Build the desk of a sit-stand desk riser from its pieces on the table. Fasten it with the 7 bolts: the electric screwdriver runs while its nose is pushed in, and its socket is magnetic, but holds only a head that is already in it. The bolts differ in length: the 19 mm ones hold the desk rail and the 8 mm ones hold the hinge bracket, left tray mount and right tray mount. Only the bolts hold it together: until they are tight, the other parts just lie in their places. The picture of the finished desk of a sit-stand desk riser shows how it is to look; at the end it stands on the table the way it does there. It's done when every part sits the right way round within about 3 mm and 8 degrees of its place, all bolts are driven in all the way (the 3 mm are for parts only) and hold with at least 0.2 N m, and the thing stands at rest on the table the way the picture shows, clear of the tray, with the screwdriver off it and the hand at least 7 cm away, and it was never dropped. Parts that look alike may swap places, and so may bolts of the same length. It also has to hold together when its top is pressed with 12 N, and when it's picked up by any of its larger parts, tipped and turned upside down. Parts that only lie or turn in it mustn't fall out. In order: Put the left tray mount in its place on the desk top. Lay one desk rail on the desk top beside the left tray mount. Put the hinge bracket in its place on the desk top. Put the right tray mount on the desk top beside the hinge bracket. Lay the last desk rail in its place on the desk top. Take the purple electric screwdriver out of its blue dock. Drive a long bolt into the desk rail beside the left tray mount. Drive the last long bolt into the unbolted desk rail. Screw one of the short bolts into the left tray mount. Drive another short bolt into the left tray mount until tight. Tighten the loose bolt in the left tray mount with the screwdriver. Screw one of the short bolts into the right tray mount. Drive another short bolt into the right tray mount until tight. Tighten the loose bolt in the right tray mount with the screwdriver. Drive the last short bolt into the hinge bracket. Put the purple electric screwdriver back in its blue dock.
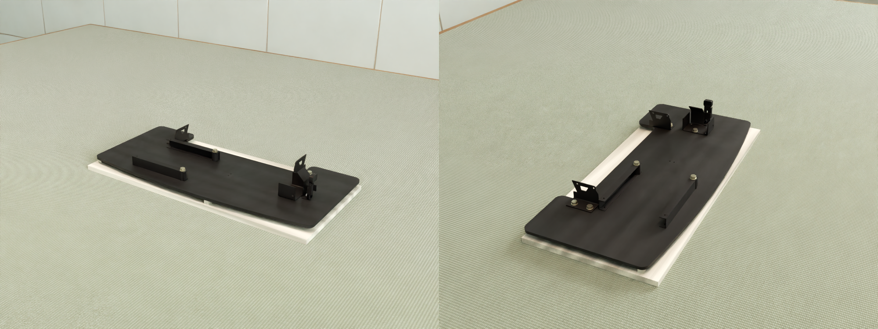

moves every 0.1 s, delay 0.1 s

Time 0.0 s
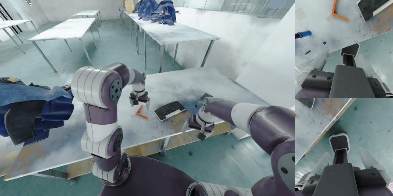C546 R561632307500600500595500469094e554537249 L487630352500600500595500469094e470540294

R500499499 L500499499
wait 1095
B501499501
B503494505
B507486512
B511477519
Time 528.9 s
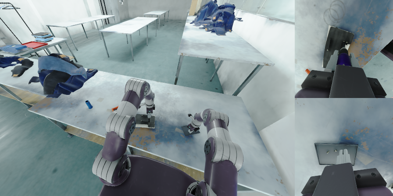C546 R597720351500600500409500459002e581607311 L503687375500600500505500400037e487576333

L500503499
L500502499
hold
hold
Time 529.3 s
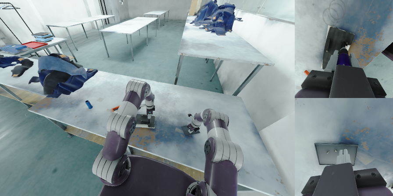C546 R597720351500600500409500459002e581607311 L503689375500600500505500400037e487577334

hold
hold
hold
hold
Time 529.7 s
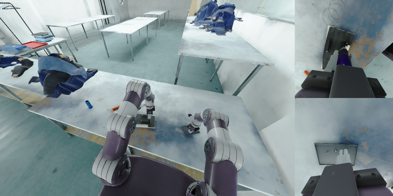C546 R597720351500600500409500459002e581607311 L503689375500600500505500400037e487577333

L499498499
L499499499
L500501499
L500502499
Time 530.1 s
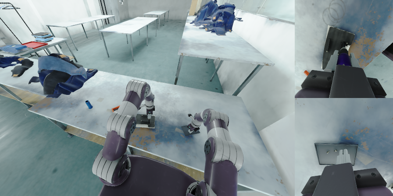C546 R597720351500600500409500459002e581607312 L503689375500600500505500400037e487577334

L499503499
L499503499
hold
hold
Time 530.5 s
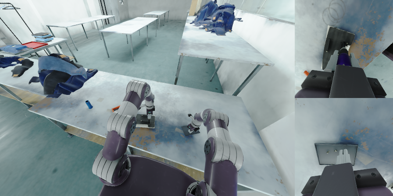C546 R597720352500600500409500459002e581607312 L503690375500600500505500400037e487578334

hold
hold
hold
hold
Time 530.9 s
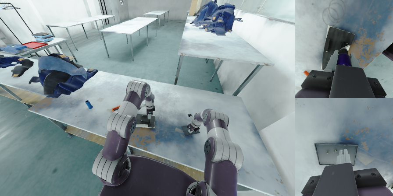C546 R597720352500600500409500459002e581607312 L503690375500600500505500400037e487578334

L499502498
hold
hold
L499502499
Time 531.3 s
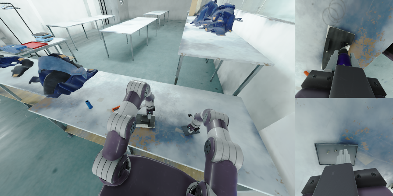C546 R597720352500600500409500459002e581607312 L503690375500600500505500400037e487578334

L499503499
hold
hold
hold
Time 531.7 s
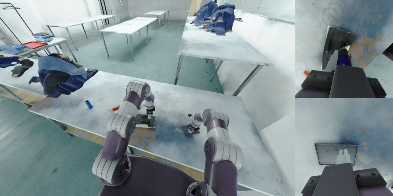C546 R597720352500600500409500459002e581607312 L503690375500600500505500400037e487578334

hold
hold
hold
hold
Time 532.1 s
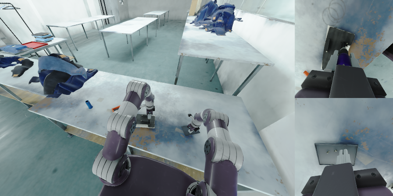C546 R597720352500600500409500459002e581607312 L503690375500600500505500400037e487578334

hold
hold
hold
hold
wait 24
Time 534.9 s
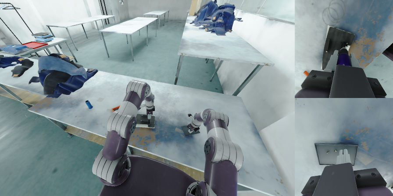C546 R597720352500600500409500459002e581607312 L503690375500600500505500400037e487578334

hold
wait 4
L499500499
L500499498501500501500
L503500497502500503500
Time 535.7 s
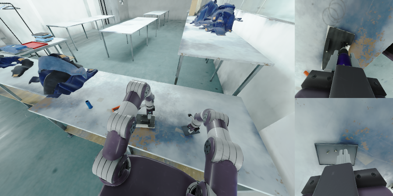C546 R597720351500600500409500459002e581607312 L503690375500600500505500400037e487578334

L505501496502500504500
L506501496502500505500
L507501495503501505500
L508502494503501505500
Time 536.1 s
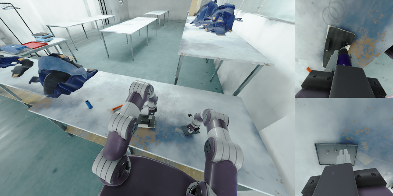C546 R597720351500600500409500459002e581607312 L506690374491599504504505400037e492578332

L508502494503500504500
L509502494503500505500
L510502494503500505500
L510503494503500506500
